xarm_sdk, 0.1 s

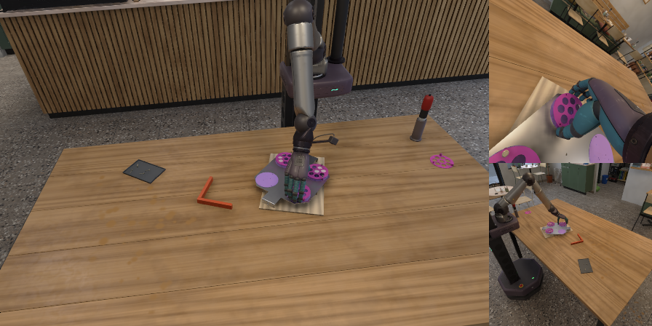R 600 -154 46, 1 0 -100, 92 -38 1, 80, tips 15 -1 124, 21 93 126, 4 95 125, -12 91 122, -28 89 109. Base. Camera 1454 -401 877, -78 5 -62, 10 99 -4
arm.set_servo_cartesian([600.4, -154.4, 46.3, 179.2, -0.3, 67.5])
arm.set_gripper_position(706)
arm.move_thumb(14.9, -0.8, 124.2)
arm.move_index(20.9, 92.9, 125.6)
arm.move_middle(4.2, 95.1, 125.0)
arm.move_ring(-12.2, 91.0, 121.7)
arm.move_little(-27.6, 89.1, 109.3)
base.move(0.0, 0.0, 0.0)

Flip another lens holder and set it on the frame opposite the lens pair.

arm.set_servo_cartesian([599.9, -154.5, 44.6, 179.2, -0.3, 67.5])
arm.set_gripper_position(574)
arm.move_thumb(14.8, 7.2, 124.3)
arm.move_index(20.7, 88.4, 126.2)
arm.move_middle(3.8, 91.3, 125.0)
arm.move_ring(-12.6, 89.7, 121.8)
arm.move_little(-27.7, 89.4, 109.4)
base.move(0.0, 0.1, 0.0)
